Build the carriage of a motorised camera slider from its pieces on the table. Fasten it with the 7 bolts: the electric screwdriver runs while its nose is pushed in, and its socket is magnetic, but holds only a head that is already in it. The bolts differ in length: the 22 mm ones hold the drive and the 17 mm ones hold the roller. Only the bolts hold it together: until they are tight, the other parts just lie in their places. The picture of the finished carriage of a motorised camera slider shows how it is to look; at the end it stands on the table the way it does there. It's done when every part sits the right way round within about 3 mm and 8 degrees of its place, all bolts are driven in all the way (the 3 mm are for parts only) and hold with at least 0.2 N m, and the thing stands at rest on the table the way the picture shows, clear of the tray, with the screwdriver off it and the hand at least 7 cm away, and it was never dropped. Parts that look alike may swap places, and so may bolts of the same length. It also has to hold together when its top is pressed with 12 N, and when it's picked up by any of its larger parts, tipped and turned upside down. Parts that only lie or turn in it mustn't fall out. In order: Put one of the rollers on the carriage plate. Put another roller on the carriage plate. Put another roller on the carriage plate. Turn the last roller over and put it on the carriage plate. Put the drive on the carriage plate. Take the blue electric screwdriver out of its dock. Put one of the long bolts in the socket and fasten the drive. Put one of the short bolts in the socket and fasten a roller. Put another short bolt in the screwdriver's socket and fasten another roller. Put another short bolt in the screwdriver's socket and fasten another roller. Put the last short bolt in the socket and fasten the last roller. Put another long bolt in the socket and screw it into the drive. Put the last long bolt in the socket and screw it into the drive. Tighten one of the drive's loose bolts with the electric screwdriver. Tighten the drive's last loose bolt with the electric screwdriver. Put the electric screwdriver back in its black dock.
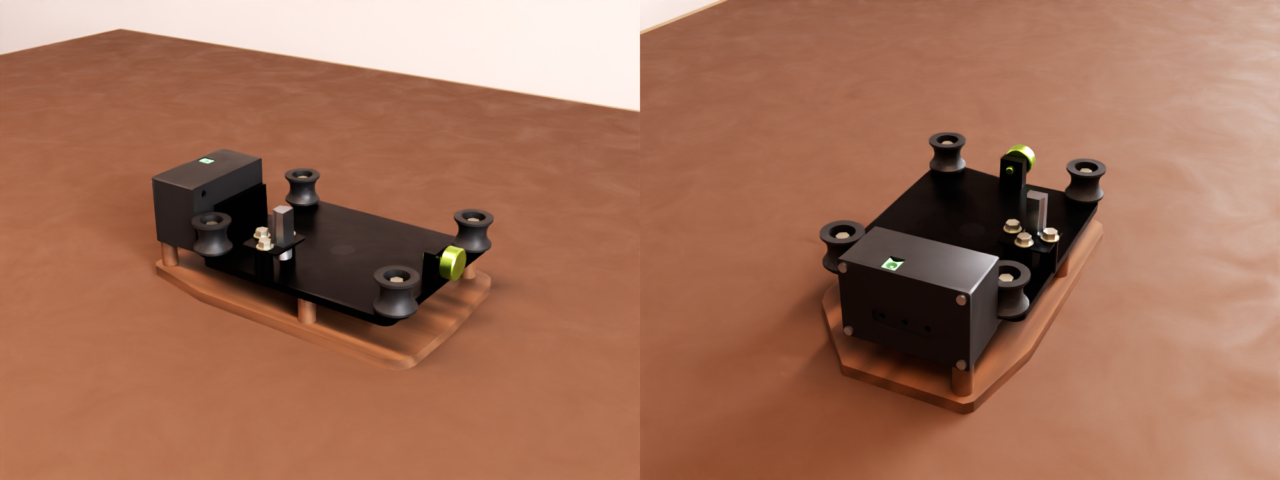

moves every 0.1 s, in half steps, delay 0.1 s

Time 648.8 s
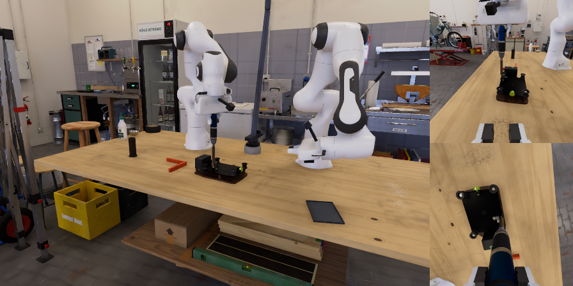C514 R501549543501600499432500426029e473452651 L575569512409515538539500592016e631458553

R502508499
R500506500
R500504500
R500502500
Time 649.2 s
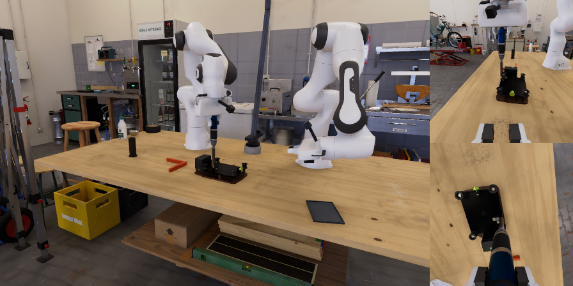C514 R501551543501600499432500426029e473452650 L575569512409515538539500592016e631458553

R500502500
hold
R500500500
R500500500
R500502500
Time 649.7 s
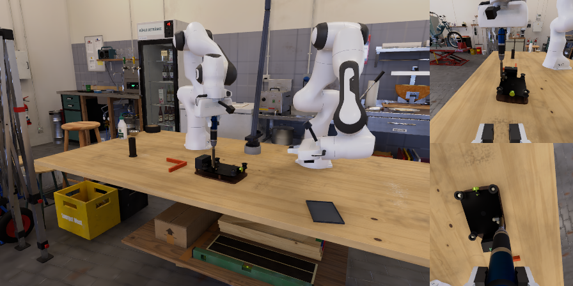C514 R501552543501600499432500426029e473453650 L575569512409515538539500592016e631458553

hold
hold
hold
hold
